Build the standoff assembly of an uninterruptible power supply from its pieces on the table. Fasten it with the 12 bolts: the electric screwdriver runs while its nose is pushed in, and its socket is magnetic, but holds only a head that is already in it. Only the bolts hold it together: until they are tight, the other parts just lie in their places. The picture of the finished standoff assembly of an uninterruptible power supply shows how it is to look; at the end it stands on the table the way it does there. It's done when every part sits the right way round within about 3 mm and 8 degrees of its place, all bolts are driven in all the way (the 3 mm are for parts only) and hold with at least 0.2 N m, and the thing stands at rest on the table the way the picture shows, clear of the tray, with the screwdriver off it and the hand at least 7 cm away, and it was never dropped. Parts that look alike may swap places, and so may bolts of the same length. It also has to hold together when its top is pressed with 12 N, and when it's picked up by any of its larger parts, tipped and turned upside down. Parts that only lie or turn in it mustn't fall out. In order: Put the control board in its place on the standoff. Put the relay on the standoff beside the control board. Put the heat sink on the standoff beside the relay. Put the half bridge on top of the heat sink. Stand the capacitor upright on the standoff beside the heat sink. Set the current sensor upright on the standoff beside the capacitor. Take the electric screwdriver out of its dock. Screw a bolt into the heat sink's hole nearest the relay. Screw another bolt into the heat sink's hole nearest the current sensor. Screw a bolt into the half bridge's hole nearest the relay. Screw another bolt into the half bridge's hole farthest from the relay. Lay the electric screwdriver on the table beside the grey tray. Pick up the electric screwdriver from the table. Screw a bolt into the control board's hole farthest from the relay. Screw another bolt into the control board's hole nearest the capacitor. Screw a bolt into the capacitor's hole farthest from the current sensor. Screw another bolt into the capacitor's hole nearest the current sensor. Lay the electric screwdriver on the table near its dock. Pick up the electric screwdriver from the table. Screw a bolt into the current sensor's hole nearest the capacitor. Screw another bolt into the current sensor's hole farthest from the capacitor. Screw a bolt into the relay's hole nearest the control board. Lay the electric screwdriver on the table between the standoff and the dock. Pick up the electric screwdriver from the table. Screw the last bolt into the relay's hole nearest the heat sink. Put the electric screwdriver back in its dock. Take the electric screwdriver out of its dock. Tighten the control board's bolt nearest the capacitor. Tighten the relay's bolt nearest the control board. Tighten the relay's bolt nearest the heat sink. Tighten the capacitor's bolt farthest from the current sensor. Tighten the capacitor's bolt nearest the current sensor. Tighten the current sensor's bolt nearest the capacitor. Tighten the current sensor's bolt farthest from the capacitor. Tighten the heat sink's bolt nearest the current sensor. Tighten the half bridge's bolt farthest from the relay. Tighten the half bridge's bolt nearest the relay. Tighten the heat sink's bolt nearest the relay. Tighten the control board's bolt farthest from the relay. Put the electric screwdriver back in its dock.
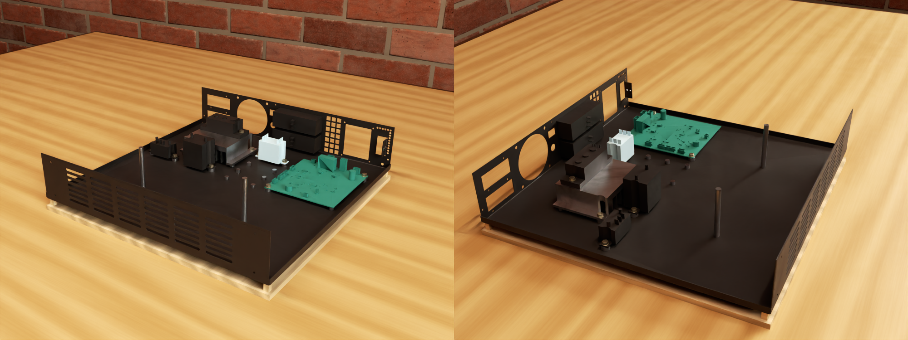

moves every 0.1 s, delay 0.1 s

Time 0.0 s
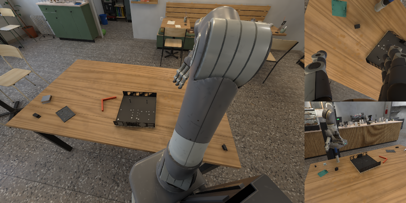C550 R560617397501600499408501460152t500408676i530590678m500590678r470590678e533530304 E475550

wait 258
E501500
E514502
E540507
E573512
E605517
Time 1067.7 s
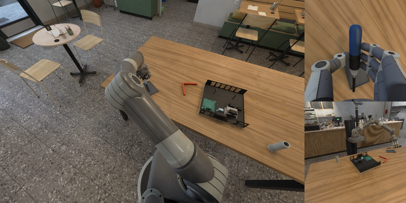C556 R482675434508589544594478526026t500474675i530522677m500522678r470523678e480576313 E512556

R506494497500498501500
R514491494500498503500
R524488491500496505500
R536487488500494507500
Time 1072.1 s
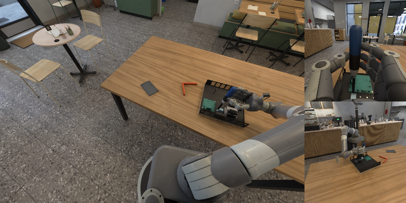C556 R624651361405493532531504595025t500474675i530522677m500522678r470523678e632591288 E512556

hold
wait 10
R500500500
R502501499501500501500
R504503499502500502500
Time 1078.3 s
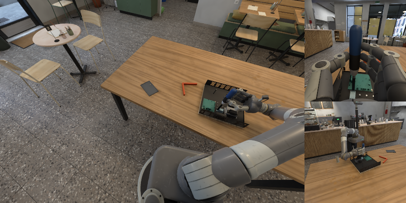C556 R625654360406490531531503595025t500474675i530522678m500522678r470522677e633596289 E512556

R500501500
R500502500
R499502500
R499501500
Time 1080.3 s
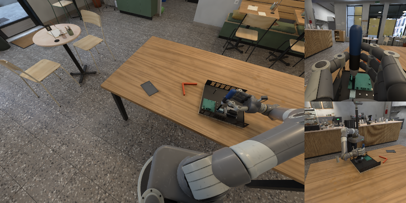C556 R625655360406490531531503595025t500474675i530522678m500522678r470522677e633597289 E512556

R499499499
R499498499
hold
hold
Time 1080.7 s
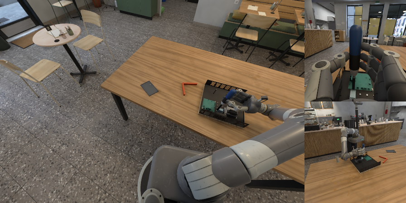C556 R625655360406490531531503595025t500474675i530522677m500522678r470522677e633597289 E512556

hold
R500500500
R500501500
R500501500
hold
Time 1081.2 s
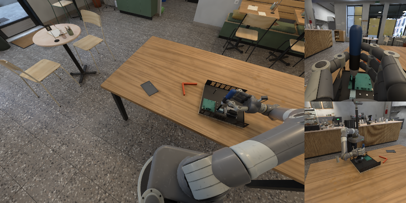C556 R625655360406490531531503595025t500474675i530522677m500522678r470522677e633597289 E512556

hold
hold
hold
hold
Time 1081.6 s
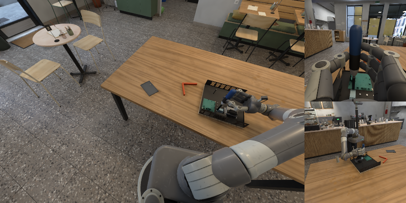C556 R625655360406490531531503595025t500474675i530522677m500522678r470522677e633597289 E512556

hold
hold
hold
hold
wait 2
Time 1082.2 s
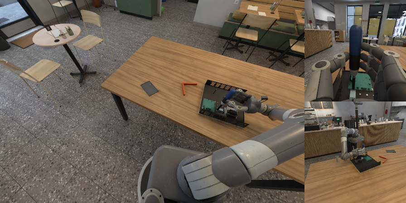C556 R625655360406490531531503595025t500474675i530522677m500522678r470522677e633597289 E512556

hold
hold
hold
hold
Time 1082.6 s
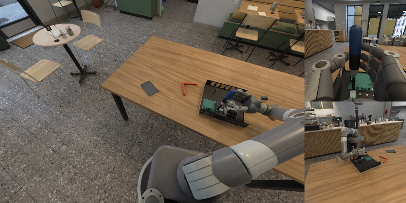C556 R625655360406490531531503595025t500474675i530522677m500522678r470522677e633597289 E512556

hold
R500499500
R500498501
hold
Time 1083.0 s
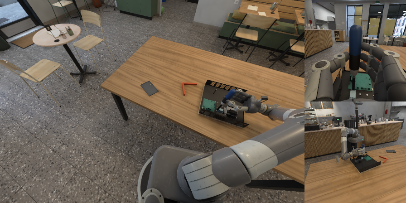C556 R625655360406490531531503595025t500474675i530522677m500522678r470522677e633597289 E512556

hold
R500500500
R499501500
R499501500
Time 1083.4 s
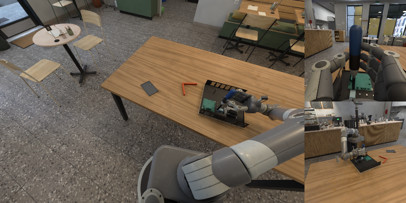C556 R625655360406490531531503595025t500474675i530522677m500522678r470522677e633597289 E512556

R499501500
hold
hold
hold
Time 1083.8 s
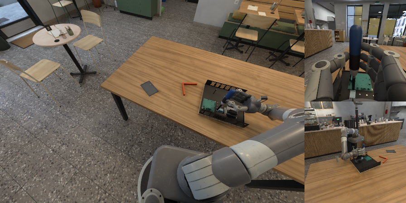C556 R625656361406490531531503595025t500474675i530522678m500522678r470522677e633597289 E512556

hold
hold
hold
hold
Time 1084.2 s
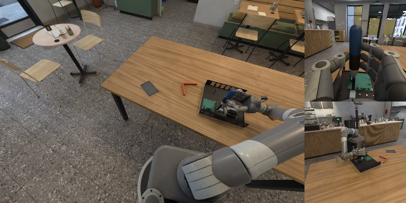C556 R625656361406490531531503595025t500474675i530522678m500522678r470522677e633597289 E512556

hold
hold
hold
hold
hold
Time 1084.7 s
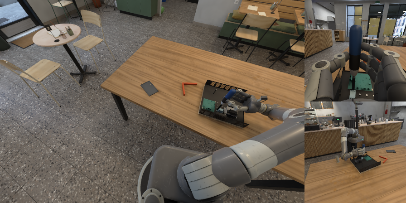C556 R625656361406490531531503595025t500474675i530522678m500522678r470522677e633597289 E512556

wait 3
R500500500
R499498500
hold
R500498500
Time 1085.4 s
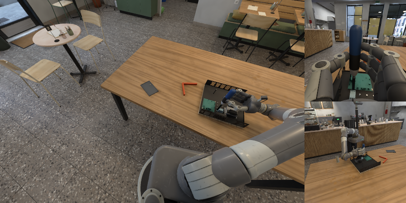C556 R625655360406490531531503595025t500474675i530522677m500522678r470522677e633597289 E512556

R500499500
R500501500
hold
R500501500
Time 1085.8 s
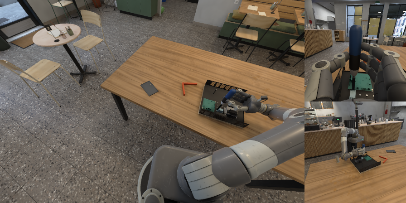C556 R625655360406490531531503595025t500474675i530522677m500522678r470522677e633597289 E512556

hold
hold
hold
hold
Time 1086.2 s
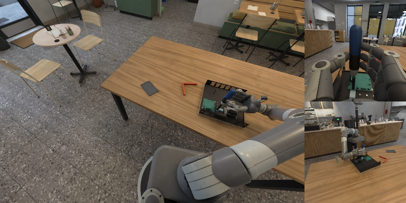C556 R625656361406490531531503595025t500474675i530522677m500522678r470522677e633597289 E512556

hold
hold
hold
hold
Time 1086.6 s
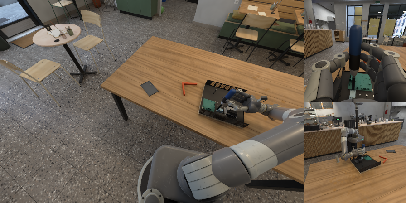C556 R625655361406490531531503595025t500474675i530522677m500522678r470522677e633597289 E512556

hold
hold
hold
hold
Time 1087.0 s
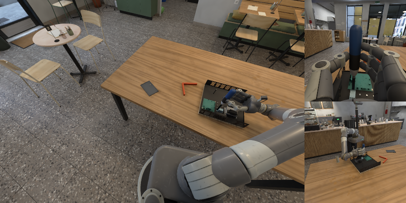C556 R625655361406490531531503595025t500474675i530522677m500522678r470522677e633597289 E512556

hold
hold
hold
R500500500
R500499499
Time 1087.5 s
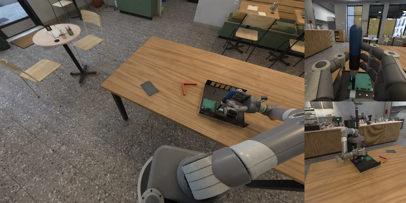C556 R625655361406490531531503595025t500474675i530522677m500522678r470522677e633597289 E512556

R501498499
hold
R500499500
R500501500
R500501500
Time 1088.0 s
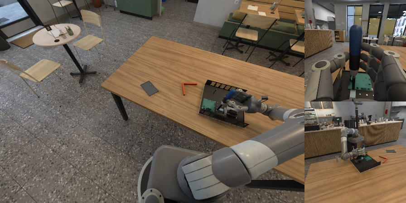C556 R625655360406490531531503595025t500474675i530522677m500522678r470522677e633597288 E512556

R500501500
R499502500
hold
hold
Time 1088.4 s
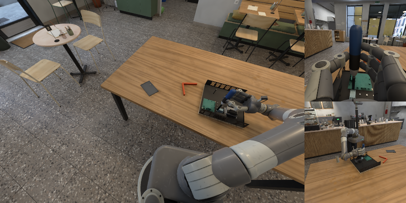C556 R625656360406490531531503595025t500474675i530522677m500522678r470522677e633598289 E512556

R500501500
hold
hold
hold
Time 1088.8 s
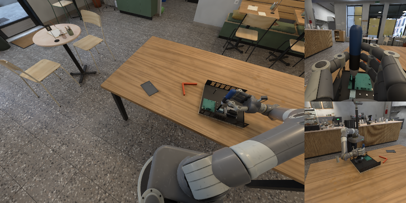C556 R625656360406490531531503595025t500474675i530522677m500522678r470522677e633598289 E512556

hold
hold
hold
hold
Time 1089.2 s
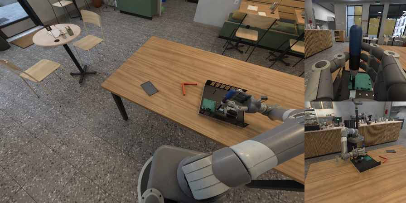C556 R625656360406490531531503595025t500474675i530522677m500522678r470522677e633598289 E512556

hold
hold
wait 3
R500499500
R500497500
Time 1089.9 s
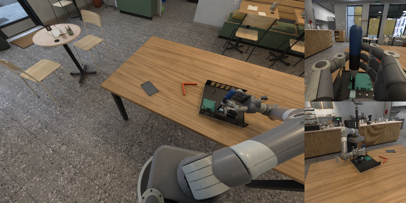C556 R625656360406490531531503595025t500474675i530522677m500522678r470522677e633598289 E512556

hold
hold
R499500500
R499501500
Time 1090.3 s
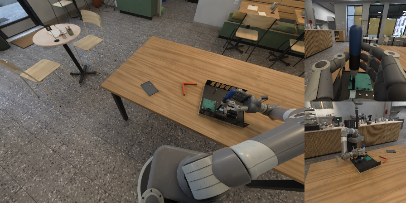C556 R625655360406490531531503595025t500474675i530522677m500522678r470522677e633597288 E512556

R500501500
hold
R500500500
hold
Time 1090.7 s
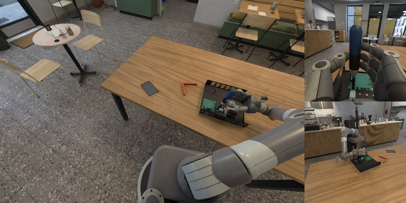C556 R625656360406490531531503595025t500474675i530522677m500522678r470522677e633597289 E512556

hold
hold
hold
hold
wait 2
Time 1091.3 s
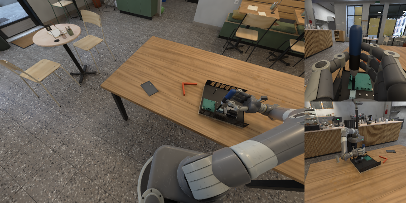C556 R625656360406490531531503595025t500474675i530522677m500522678r470522677e633598289 E512556

hold
hold
hold
hold
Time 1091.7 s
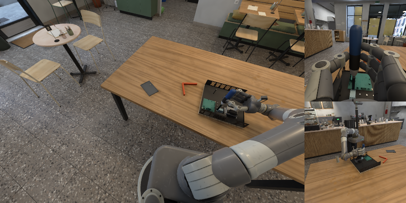C556 R625656360406490531531503595025t500474675i530522677m500522678r470522677e633598289 E512556

hold
hold
hold
R500501500
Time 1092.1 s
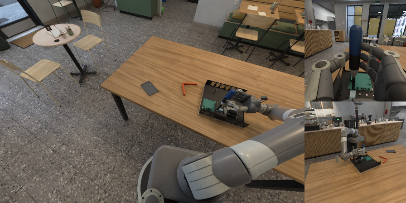C556 R625656360406490531531503595025t500474675i530522677m500522678r470522677e633598289 E512556

hold
R500502499
R500503499
R500503500
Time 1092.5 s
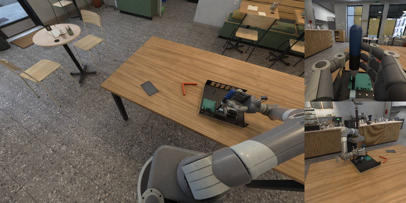C556 R625656360406490531531503595025t500474675i530522677m500522678r470522677e633598289 E512556

R500503500
hold
Ri500489497
R501503500
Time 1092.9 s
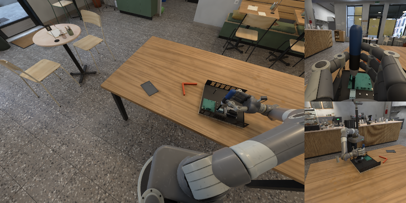C556 R625656361406490531531503595025t500474675i530522677m500522678r470522677e634598289 E512556

hold
R500503499
hold
hold
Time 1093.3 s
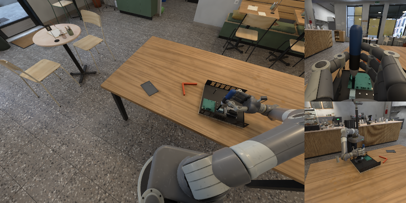C556 R625656361406490531531503595025t500474675i530522678m500522678r470522677e634599289 E512556

R500503500
hold
R500503499
R500503499
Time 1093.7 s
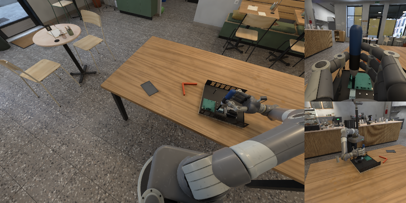C556 R625657361406490531531502595025t500474675i530522678m500522678r470522677e634599289 E512556

hold
R500503500
hold
R500501499
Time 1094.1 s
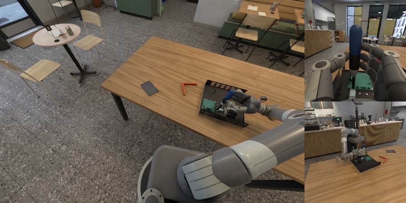C556 R625657361406490531531502595025t500474675i530522678m500522678r470522677e634599289 E512556

R499499499
hold
hold
R500501500
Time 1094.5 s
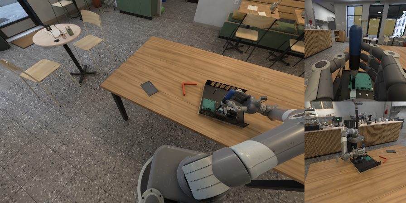C556 R625656360406490531531502595025t500474675i530522678m500522678r470522677e634598289 E512556

hold
hold
hold
hold
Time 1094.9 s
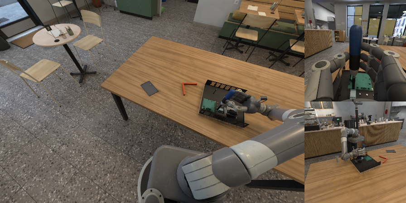C556 R625656360406490531531502595025t500474675i530522678m500522678r470522677e634598289 E512556

hold
hold
hold
hold
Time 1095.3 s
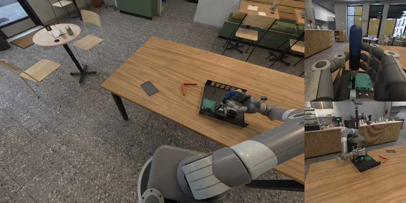C556 R625656360406490531531502595025t500474675i530522678m500522678r470522677e634598289 E512556

hold
hold
hold
hold
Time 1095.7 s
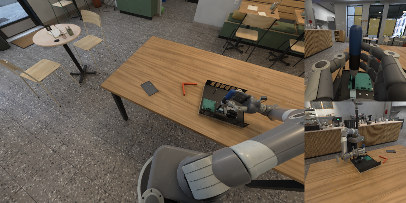C556 R625656360406490531531502595025t500474675i530522678m500522678r470522677e634598289 E512556

hold
hold
hold
hold
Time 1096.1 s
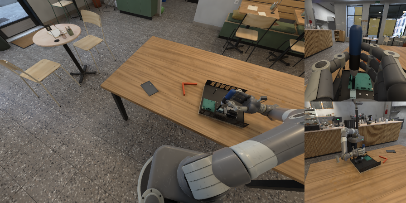C556 R625656360406490531531502595025t500474675i530522678m500522678r470522677e634598289 E512556

hold
hold
hold
hold
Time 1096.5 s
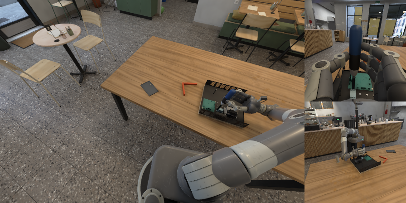C556 R625656360406490531531502595025t500474675i530522678m500522678r470522677e634598289 E512556

hold
hold
hold
hold
